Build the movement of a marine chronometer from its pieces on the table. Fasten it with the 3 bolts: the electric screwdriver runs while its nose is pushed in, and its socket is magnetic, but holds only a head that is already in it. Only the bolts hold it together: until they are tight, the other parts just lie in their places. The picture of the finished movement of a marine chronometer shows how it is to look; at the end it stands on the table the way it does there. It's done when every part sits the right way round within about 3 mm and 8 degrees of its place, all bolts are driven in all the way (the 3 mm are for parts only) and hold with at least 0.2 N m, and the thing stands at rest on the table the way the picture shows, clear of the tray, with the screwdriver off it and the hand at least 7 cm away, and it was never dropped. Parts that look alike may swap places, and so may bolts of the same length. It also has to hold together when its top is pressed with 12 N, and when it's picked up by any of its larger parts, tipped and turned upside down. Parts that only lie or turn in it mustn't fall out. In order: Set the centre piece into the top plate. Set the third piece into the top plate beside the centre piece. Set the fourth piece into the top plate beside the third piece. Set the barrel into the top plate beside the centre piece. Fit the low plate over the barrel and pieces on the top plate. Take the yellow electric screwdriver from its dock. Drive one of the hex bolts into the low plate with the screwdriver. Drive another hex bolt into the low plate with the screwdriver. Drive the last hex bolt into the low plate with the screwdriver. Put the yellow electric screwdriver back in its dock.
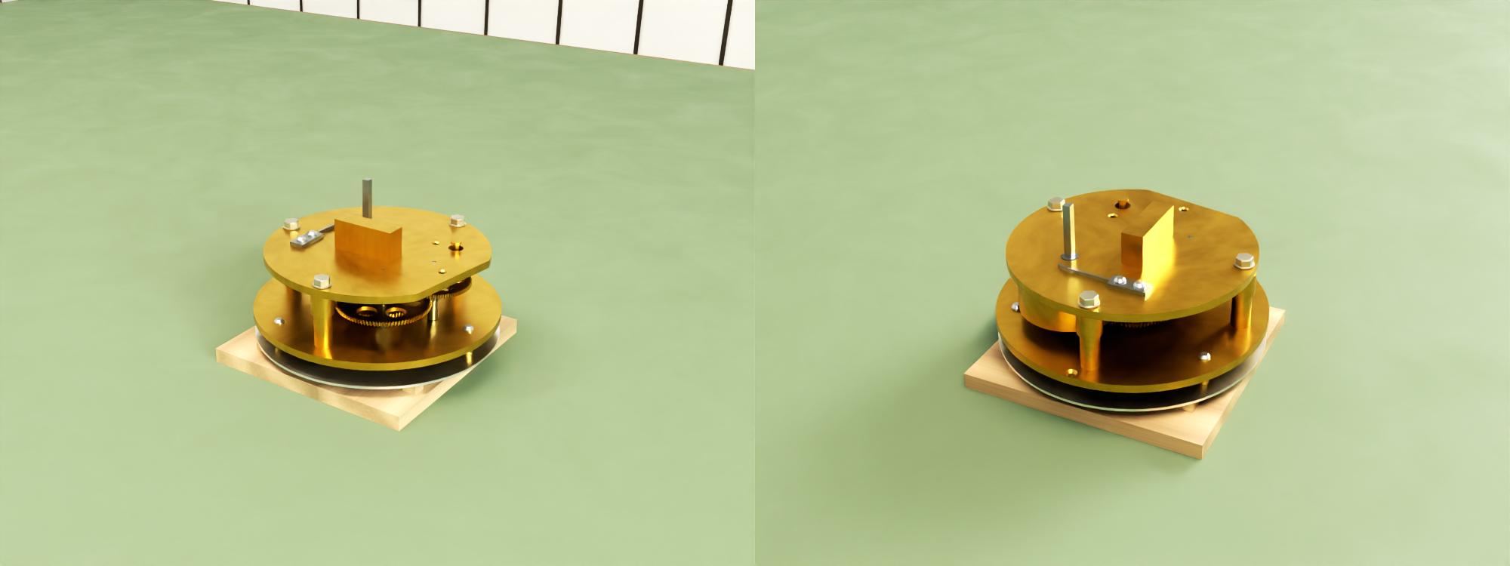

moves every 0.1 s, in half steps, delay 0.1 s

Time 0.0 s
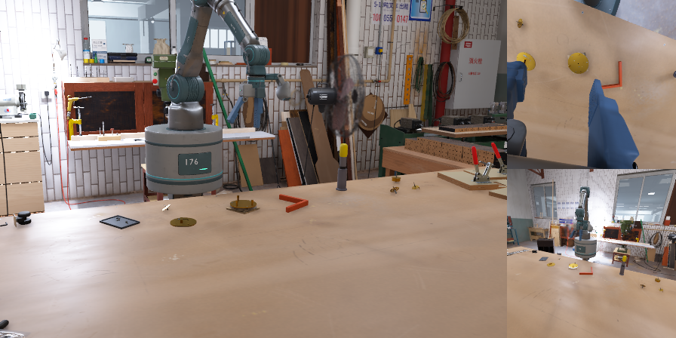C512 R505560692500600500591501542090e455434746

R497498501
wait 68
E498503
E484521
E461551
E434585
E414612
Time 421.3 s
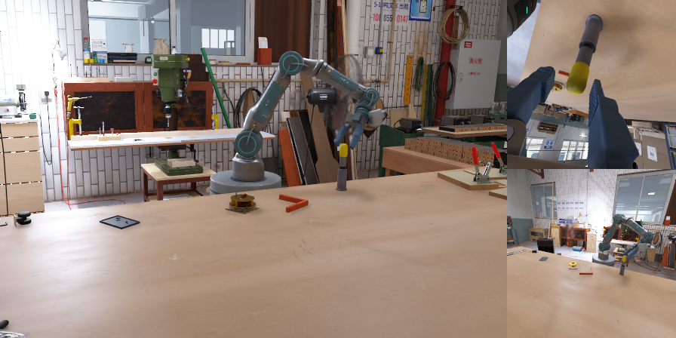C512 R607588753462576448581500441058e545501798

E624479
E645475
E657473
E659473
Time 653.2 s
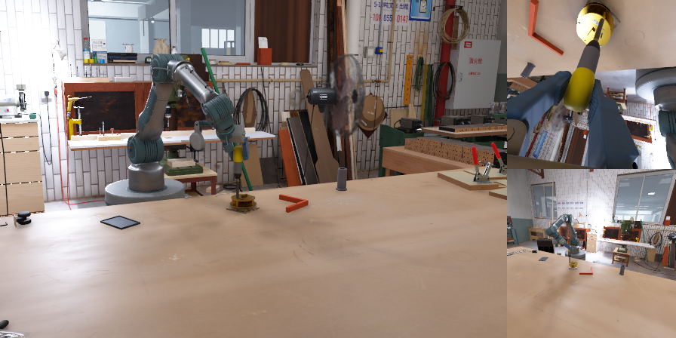C512 R487585677518573566403503523034e423507707

hold
R500504502
hold
R499504502
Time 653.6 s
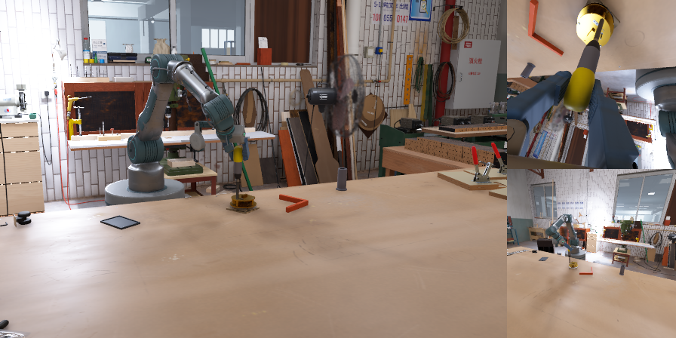C512 R487585677518573566403503523034e423507707

R498504500
hold
hold
R499504502
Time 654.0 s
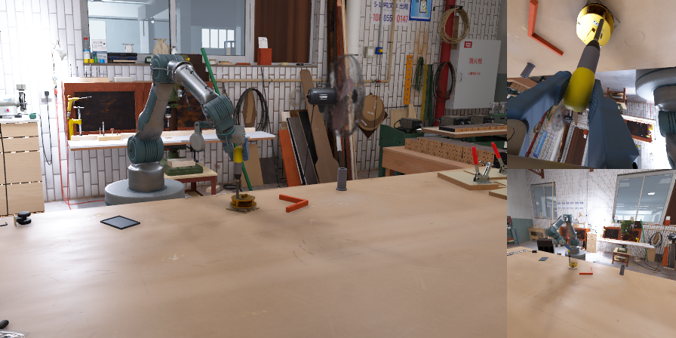C512 R487586677518573566403503523034e423507707

hold
hold
hold
R499504502
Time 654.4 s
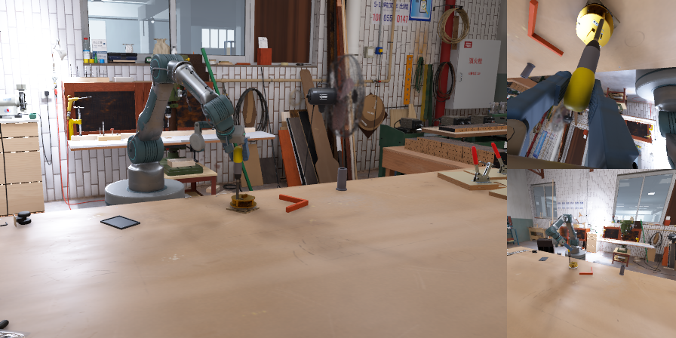C512 R487586677518573566403503523034e423507707

hold
R498504500
hold
hold
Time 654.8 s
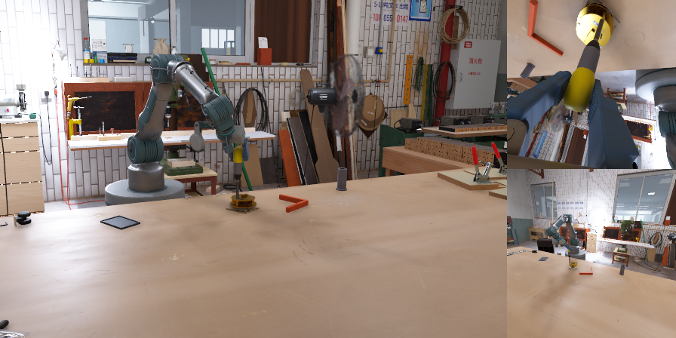C512 R487586677518573566403503523034e423507707

R500504502
hold
R499504502
hold
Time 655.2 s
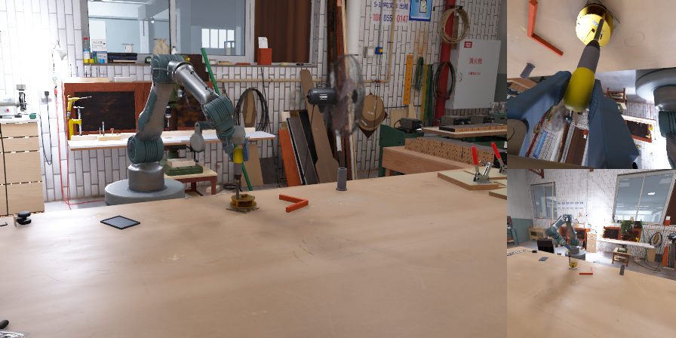C512 R487586677518573566403503523034e423507707

hold
hold
R499504502
hold
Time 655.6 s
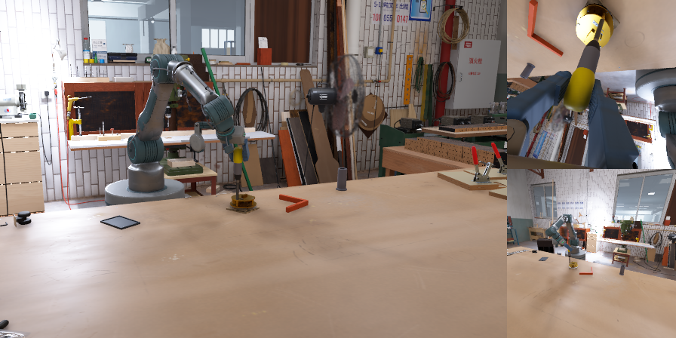C512 R487586677518573566403503523034e423507707

hold
R500504500
hold
hold
